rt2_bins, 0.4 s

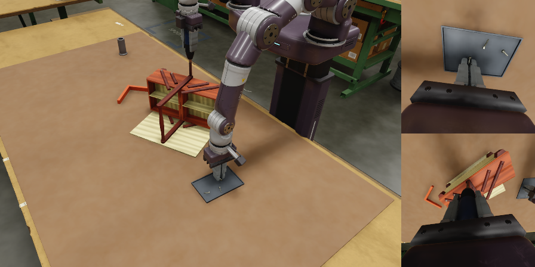R 325 -178 303, 0 1 -100, -3 100 1, 34. L 466 183 16, 0 0 -100, 99 -13 0, 8. Base. Camera 944 729 802, -45 -62 -64, -80 59 0

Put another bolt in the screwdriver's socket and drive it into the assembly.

0 128 128 128 128 128 128 255 128 128 128 128 128 128 225 128 128 128
